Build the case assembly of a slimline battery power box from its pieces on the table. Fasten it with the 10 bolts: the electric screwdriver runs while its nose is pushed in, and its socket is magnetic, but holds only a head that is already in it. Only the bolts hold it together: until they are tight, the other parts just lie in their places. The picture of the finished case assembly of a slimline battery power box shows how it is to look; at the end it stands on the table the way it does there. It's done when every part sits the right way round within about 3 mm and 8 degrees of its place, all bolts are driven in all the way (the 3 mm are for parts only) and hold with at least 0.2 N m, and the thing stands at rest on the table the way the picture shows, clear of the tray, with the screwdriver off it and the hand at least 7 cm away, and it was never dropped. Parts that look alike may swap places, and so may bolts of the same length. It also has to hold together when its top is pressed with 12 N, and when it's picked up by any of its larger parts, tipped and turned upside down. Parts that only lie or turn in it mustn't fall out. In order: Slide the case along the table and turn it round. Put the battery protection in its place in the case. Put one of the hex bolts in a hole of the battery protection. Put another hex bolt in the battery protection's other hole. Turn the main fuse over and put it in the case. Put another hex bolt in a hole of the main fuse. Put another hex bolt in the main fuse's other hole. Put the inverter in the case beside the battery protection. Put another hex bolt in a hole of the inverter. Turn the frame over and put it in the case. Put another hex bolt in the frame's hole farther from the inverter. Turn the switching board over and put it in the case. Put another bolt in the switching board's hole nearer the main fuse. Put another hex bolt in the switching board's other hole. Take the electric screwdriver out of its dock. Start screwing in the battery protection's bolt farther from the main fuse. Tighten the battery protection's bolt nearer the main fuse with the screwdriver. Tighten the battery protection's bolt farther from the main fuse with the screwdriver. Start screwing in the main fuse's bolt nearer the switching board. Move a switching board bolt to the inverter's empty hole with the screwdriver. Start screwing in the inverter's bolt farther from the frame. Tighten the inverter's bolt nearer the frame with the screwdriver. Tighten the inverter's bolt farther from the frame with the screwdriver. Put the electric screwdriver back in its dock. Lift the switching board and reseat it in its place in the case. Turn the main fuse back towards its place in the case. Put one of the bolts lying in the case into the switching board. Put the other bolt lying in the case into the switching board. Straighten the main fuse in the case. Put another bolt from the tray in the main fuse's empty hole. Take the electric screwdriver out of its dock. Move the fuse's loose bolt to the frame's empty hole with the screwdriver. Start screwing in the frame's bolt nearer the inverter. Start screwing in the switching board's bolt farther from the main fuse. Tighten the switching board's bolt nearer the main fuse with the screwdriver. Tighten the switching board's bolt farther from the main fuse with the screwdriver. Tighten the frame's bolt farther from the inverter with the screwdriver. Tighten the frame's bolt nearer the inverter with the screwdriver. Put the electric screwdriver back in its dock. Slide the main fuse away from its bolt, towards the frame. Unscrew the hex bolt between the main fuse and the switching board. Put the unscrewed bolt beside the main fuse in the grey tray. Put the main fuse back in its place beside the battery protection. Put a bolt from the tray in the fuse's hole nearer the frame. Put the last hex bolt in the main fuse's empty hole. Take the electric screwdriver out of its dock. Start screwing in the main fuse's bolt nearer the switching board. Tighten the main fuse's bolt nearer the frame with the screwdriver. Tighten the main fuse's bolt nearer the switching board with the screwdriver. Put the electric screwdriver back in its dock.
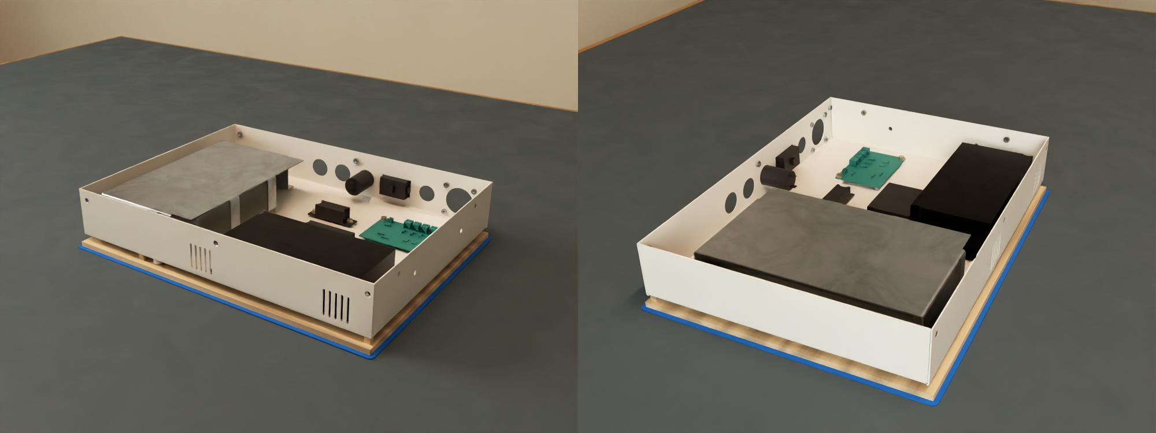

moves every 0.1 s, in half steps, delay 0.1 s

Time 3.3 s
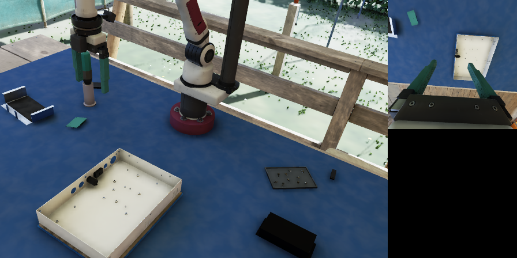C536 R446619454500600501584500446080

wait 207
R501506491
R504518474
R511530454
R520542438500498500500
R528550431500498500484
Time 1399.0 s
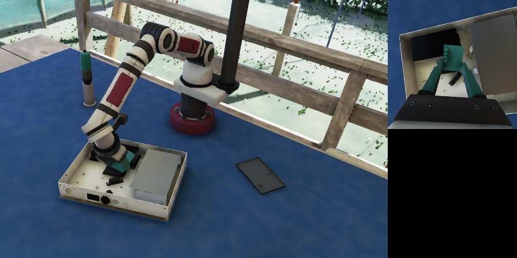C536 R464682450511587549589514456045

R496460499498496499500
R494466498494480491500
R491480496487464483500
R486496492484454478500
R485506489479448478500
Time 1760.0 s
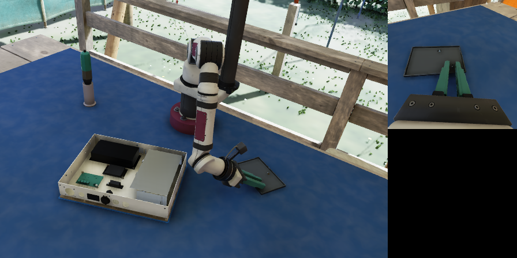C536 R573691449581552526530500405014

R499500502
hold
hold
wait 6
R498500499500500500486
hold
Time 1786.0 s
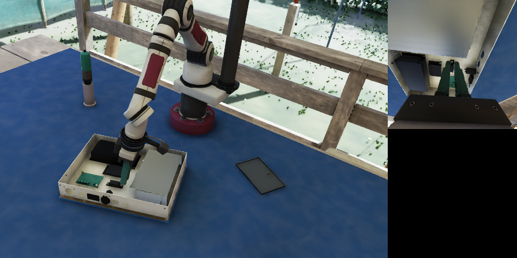C536 R469683434483598507481504402009

R468480521504514501500
R445482534508522503512
R429482550511528505500
R420480558511532508539
R419478564511534508500
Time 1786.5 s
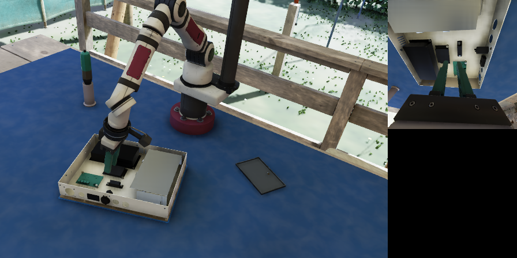C536 R455678443483597516463509407028

R421476571511536508533
R426476575511536508500
R431474578513536509500
R436474582513536509500
R438476581513536509500
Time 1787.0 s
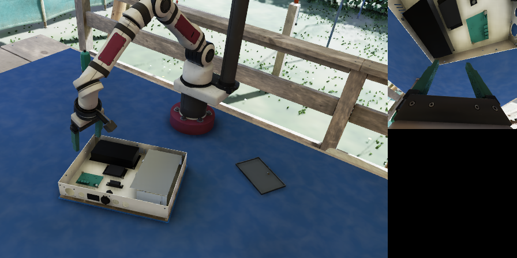C536 R435671462484594530434513426068

R444476580514536508500
R448476581514536508500
R454474583513536509500
R458474585513536509500
R461472588513536509500
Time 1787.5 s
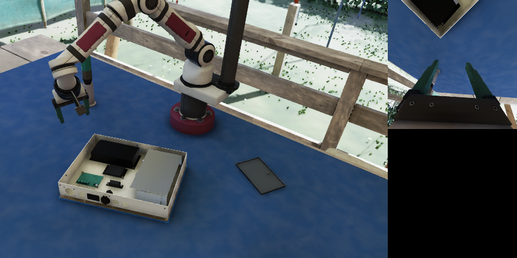C536 R422664484491589544413514453068

R465472589513536507500
R471472588513536507500
R478472585514536508500
R483472584513536509500
R489474583514536508500
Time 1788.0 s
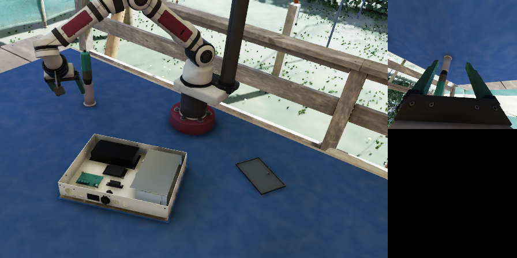C536 R414657508502584554401511487068

R493474584514536508500
R496474584513534507500
R498476580513534507500
R501480577513532507500
R505486568511528505500
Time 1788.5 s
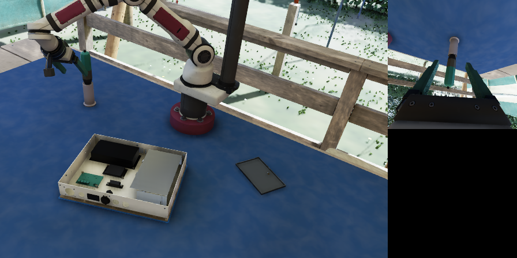C536 R412650530515579559402504520068

R507494555509522504500
R507504537506512502500
R506512522
R503510510502500501500
hold
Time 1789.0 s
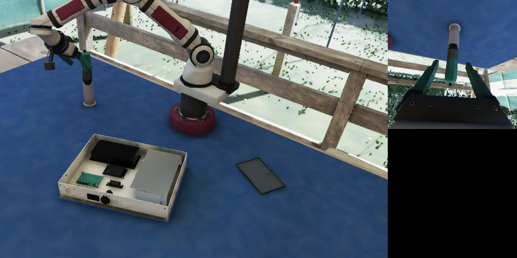C536 R414650541521576561406500533068

R500502500
hold
R500500500
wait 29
R502506504
R507518515
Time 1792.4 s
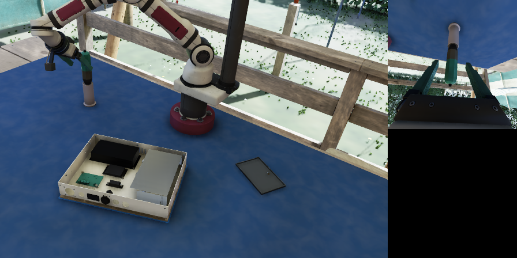C536 R414651541521576561406500533068

R510528524
R512534528
R512536528
R510538527
R508534526
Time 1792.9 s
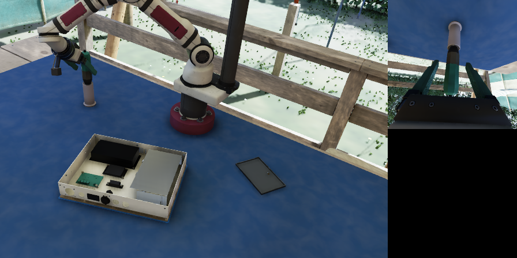C536 R416658547521576561405500533068

R508528520
R505518514
R503508507
hold
hold
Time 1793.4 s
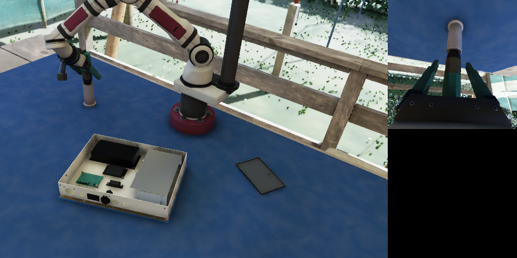C536 R418665552521576561405500533068

R500498500500500500460
R500498500500500500460
R500500500500500500460
R500500500500500500460
R500500500500500500460
hold
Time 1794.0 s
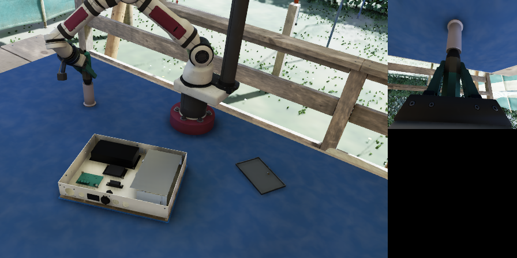C536 R418664552521576561405499533034

hold
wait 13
R501492498
R501474498
R500454500
R500438500
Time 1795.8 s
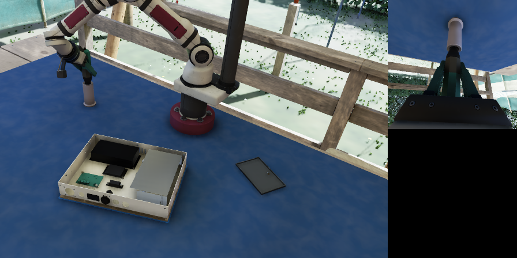C536 R418661552521577561405500533034

R499430502
R499430502
R498434499
R500436497
R497444493500498500500
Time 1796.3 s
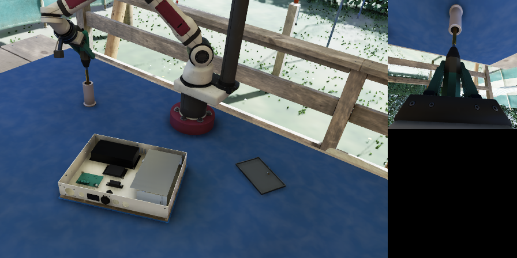C536 R418643552521577561406500533034

R496456485500496500500
R492474467503490500500
R488492442503482500500
R486502421500474500500
R489506406498472499500
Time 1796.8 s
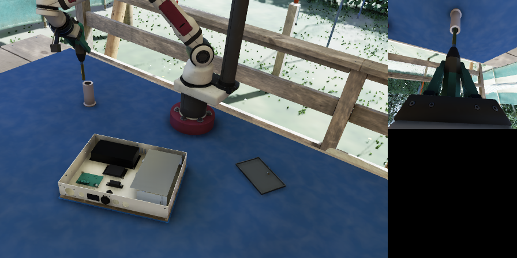C536 R416635542514576564403499523034

R494510399498470499500
R497514399499470502500
R500516398499470502500
R507514399498470499500
R514514399498468499500
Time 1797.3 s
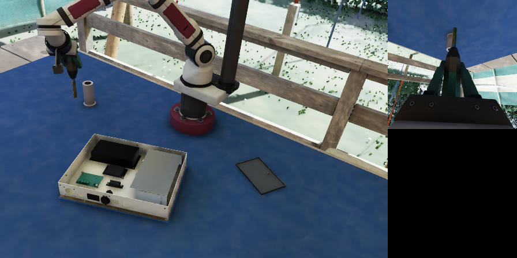C536 R415639515496576565400499495034

R517512401498468499500
R523512403498470499500
R532512402497470500500
R538514404497470500500
R541512403498470499500
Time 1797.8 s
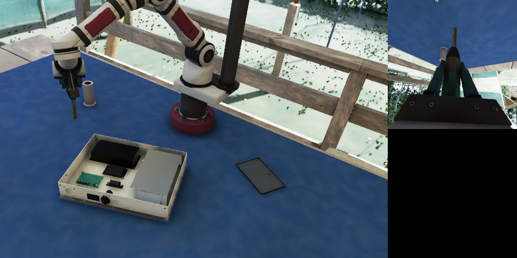C536 R421642489477576561406499466034

R545512404498470499500
R553512407498470499500
R556512412498470499500
R560512417498472499500
R563512420498472499500
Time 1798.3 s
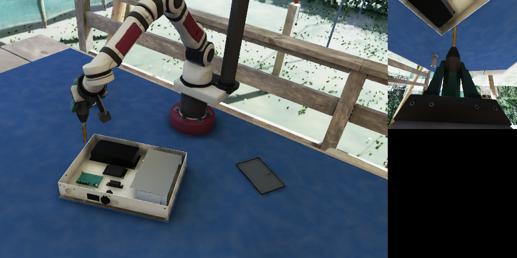C536 R435645464461576553419499441034

R566512422498470499500
R571512426498470499500
R575514434498470499500
R574516440500472497500
R566514449500476497500
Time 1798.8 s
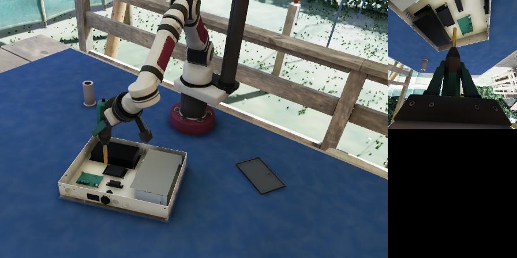C536 R454649444448576540438499422034

R553514462498482499500
R534522477498488499500
R517522490
R505514496
hold
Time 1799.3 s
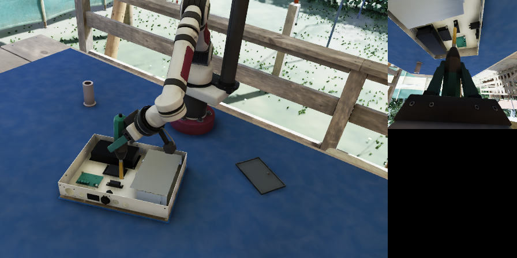C536 R463654437445576534448500415034

R501500498
hold
hold
hold
hold
hold
hold
hold
R500498500
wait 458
R502500501
R503504507
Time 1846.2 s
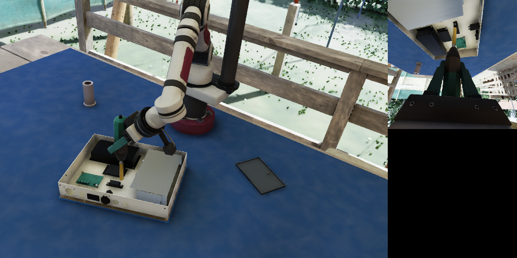C536 R463654437445576533448500415034

R503508510
R502512514
R503514512
R504516508
R503514502
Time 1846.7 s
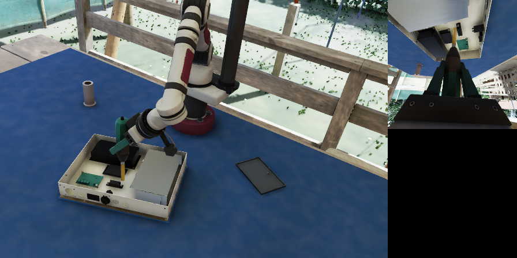C536 R464658440445576533448499415034

R500510500
R500506500
R500506500
R501506498
hold
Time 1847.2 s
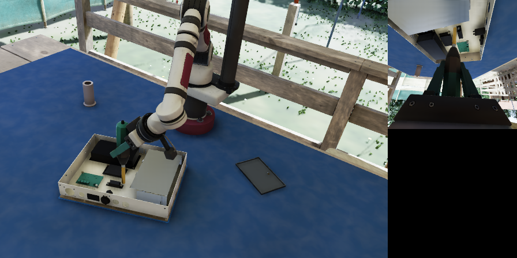C536 R464661440445576533448500415034

hold
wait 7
R500500497
R501500496
R501498496
hold
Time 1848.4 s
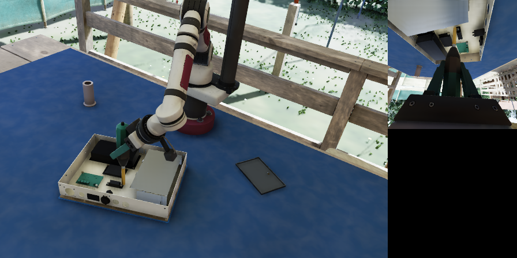C536 R464661439445576534448500415034

R500498497
hold
R500498497
hold
hold
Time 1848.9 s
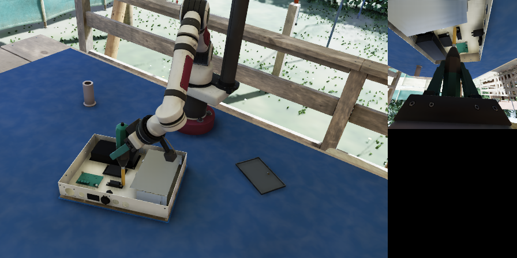C536 R464661439445576533448500415034

R502498501
R502496501
R502490501
R499486502
R500490500
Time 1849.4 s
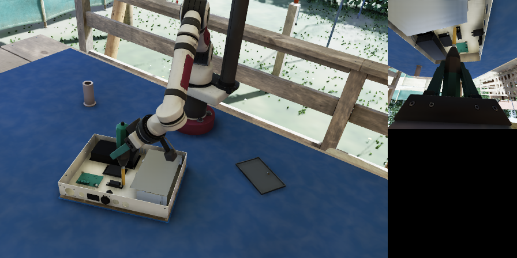C536 R464661439445576533448500415034

R500496500
hold
hold
hold
hold
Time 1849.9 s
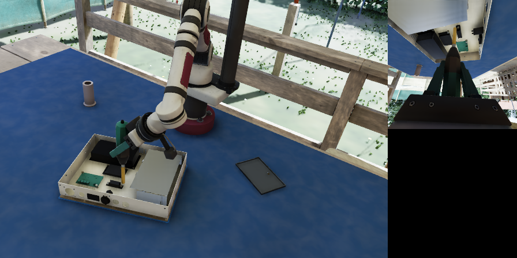C536 R464660439445576533448500415034

hold
R500496500
R500484497
R499472494
R497474490500498500500
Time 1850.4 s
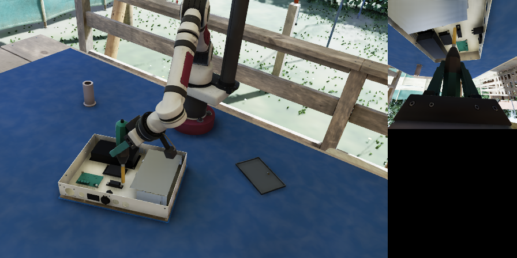C536 R464658439445577533448500415034

R497480488
R499488492
hold
hold
hold
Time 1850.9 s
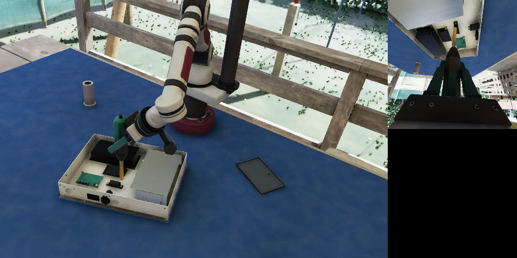C536 R464654437445576533448500414034

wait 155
R499504494
R496514485
R497520483
R499520492
R500514497
R500510500
